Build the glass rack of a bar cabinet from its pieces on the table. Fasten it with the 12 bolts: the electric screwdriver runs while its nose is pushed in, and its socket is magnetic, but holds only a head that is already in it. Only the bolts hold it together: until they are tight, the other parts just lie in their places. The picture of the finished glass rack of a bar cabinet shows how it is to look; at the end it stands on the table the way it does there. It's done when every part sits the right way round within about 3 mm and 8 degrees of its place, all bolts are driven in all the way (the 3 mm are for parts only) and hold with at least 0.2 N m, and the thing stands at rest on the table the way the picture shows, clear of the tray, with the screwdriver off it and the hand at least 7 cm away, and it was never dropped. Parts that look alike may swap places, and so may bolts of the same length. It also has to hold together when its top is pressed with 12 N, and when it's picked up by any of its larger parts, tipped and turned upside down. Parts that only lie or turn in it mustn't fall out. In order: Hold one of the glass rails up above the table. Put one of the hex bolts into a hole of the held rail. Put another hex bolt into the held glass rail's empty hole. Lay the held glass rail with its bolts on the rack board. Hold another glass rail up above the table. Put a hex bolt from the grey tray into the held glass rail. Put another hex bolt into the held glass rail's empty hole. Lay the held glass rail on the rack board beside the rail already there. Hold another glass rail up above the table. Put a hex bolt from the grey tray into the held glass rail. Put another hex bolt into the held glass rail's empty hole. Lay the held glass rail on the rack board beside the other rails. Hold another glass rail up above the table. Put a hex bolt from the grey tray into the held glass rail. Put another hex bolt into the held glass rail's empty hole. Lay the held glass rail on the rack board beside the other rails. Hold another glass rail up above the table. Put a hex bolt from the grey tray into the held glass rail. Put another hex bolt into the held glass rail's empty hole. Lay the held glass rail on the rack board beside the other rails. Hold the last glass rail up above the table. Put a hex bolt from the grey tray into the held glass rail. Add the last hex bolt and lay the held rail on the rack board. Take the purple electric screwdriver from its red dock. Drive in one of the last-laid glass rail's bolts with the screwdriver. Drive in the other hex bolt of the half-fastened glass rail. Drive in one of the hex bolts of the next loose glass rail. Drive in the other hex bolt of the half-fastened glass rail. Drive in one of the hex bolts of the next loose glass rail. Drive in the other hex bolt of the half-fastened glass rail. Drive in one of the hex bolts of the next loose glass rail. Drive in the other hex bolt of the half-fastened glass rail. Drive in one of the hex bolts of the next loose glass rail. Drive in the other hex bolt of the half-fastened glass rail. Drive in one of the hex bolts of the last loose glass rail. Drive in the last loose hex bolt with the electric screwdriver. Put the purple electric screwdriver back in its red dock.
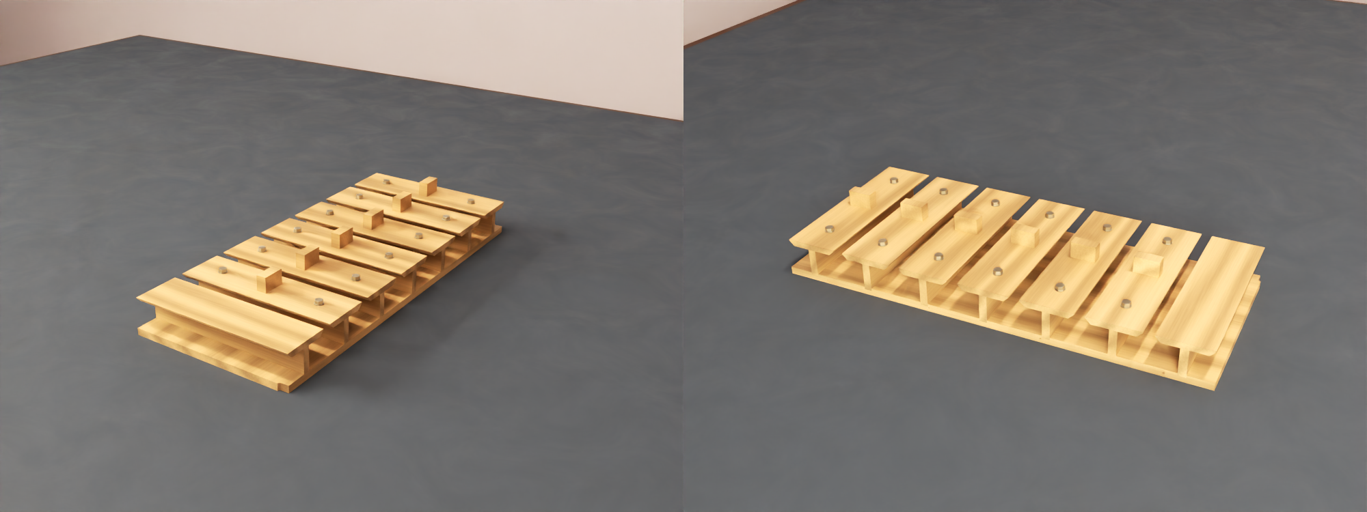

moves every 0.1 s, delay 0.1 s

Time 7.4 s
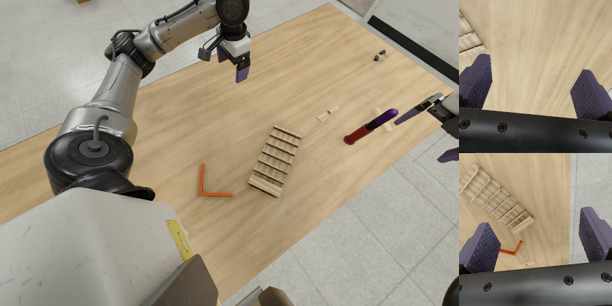C569 R604580289501600499554499416094e589566216 L503599361499600499446500584094e428587359 E557569

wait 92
R500501500 L500501500e498496499
hold
Le496491499
Le495490499
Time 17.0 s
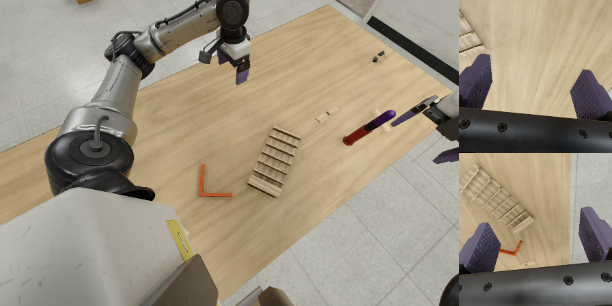C569 R602582291501600499554499416094e587567218 L500601363499600499446500584094e425587361 E557569

Le495487498
Le495488498
Le495486498
Le495486498
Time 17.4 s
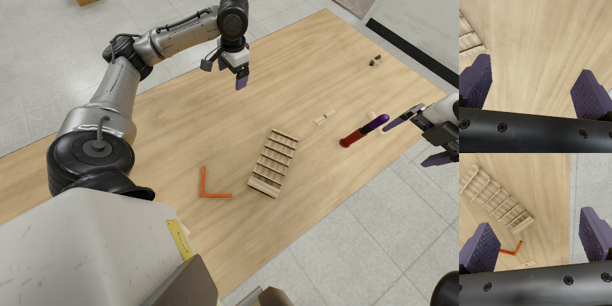C569 R605587290501600499554499416094e590570215 L503607362499600499446500584094e426587359 E557569

Re501492497 Le495484497
Re500491497 Le495484497
Re500491496 Le495483497
Re500491496 Le496483497
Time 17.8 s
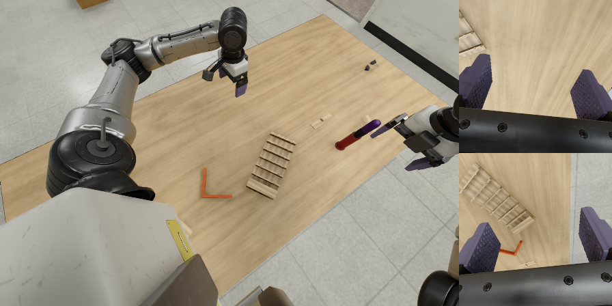C569 R602596289501600499554499416094e588576213 L501615360499600499446500584094e422591357 E557569

Re500490497 Le496482498
Re500490497 Le496482498
Re499490497 Le497483497
Re499489497 Le498484497
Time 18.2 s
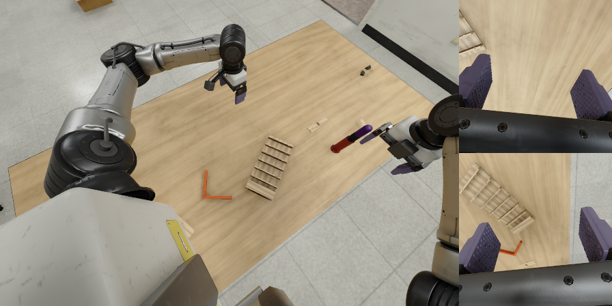C569 R602605293501600499554499416094e586579216 L500624366499600499446500584094e419590361 E557569

Re499489497 Le498484497
Le498485497
Le499486497
Le499487498
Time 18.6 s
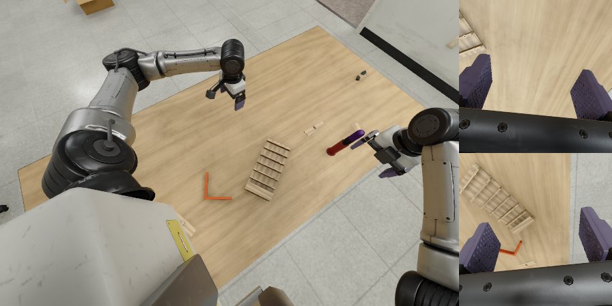C569 R601616290501600499554499416094e585586212 L499635362499600500445500584094e418595355 E557569

Le499489498
L500499500
R500499500e498494499 Le500491498
hold
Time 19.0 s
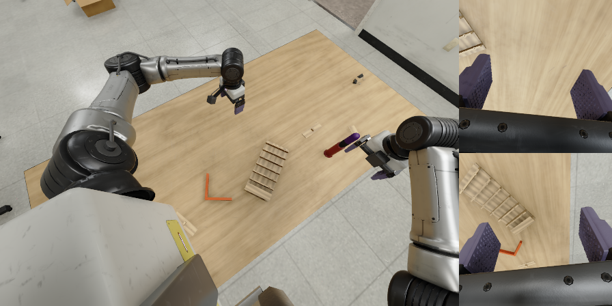C569 R605619290501600499554499416094e589586211 L503638361499600499445500584094e421594354 E557569

Re499493499 Le500491499
hold
R500498500
R500500500
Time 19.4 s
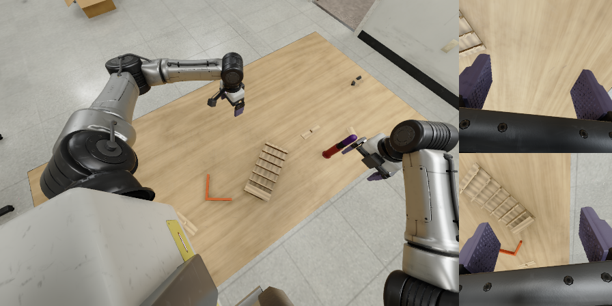C568 R605624294501600499554499416094e588590215 L503644366499600499446500584094e422598358 E557569

hold
hold
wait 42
E491500
E468500
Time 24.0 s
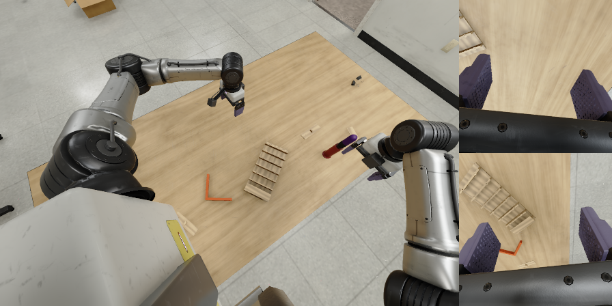C568 R605624294501600499554499416094e588590215 L503643366499600500446500584094e422598358 E557569

E434500
E400500
E374499
E360499
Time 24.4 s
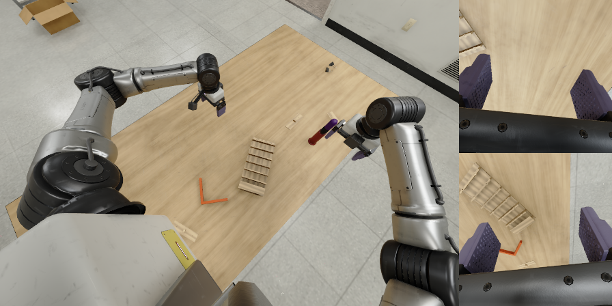C569 R594626305501600499567499425094e590592224 L482645360499600499433500574094e403599341 E541569

E361499
E377499
E405500
E442500
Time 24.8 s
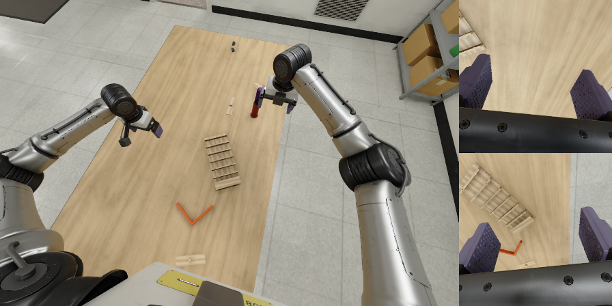C568 R541626346501600500597499474094e582592277 L417646331500600499403500526094e361600271 E508568

hold
hold
hold
hold
